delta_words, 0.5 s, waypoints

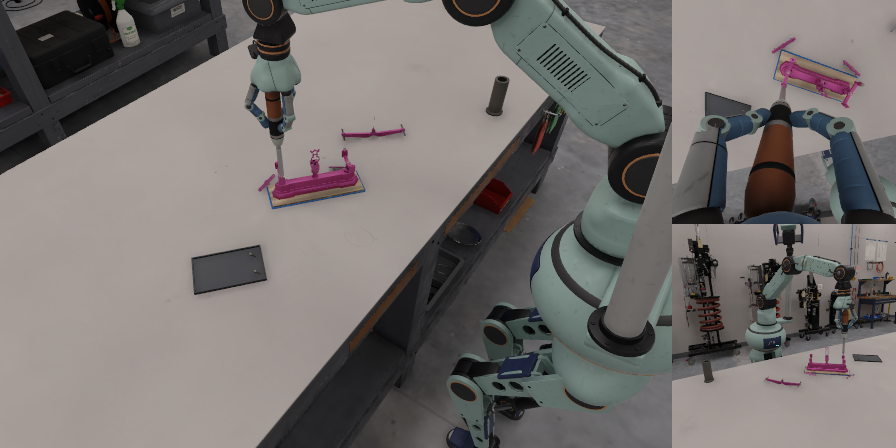R -120 604 859, -3 100 -1, 100 3 5, 22, tips 0 -25 145, 15 7 144, -14 6 144. Base. Camera 836, 0 73 69, 100 1 0

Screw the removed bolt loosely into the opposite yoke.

R up 2 away 1 tipaway 0 close 15t500530483i476481481m523481481 B500499500
